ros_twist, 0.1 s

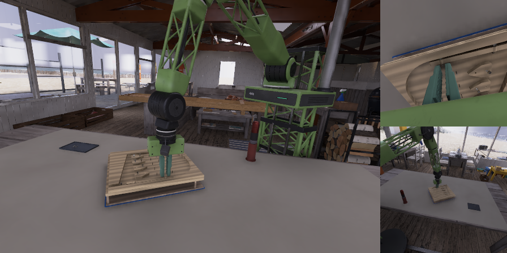R 830 219 44, 1 0 -100, 99 -14 1, 10. Base. Camera 1036 752 379, -46 -85 -26, -88 47 5

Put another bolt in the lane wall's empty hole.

twist: {linear: {x: -0.001, y: 0.002, z: -0.016}, angular: {x: 0.00, y: 0.00, z: 0.00}}
gripper: {position: 0.010}
cmd_vel: {linear: {x: 0.000, y: 0.000}, angular: {z: 0.00}}
